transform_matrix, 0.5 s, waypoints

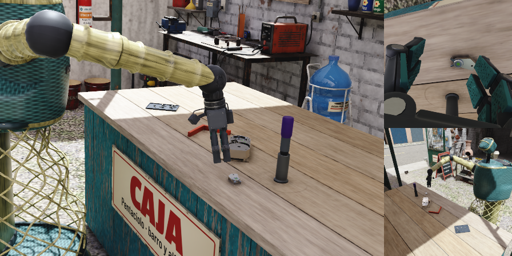R 774 -436 114, 19 2 -98, -3 100 1, 72. Base. Camera 675 -1881 643, 0 95 -30, 100 1 6
matrix: -0.982 -0.029 0.189 0.774 -0.026 0.999 0.019 -0.436 -0.189 0.014 -0.982 0.114; gripper: 0.072
base: 0.000 0.000 0.000

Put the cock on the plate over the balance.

matrix: -0.806 -0.582 0.110 0.792 -0.575 0.813 0.093 -0.414 -0.143 0.012 -0.990 0.113
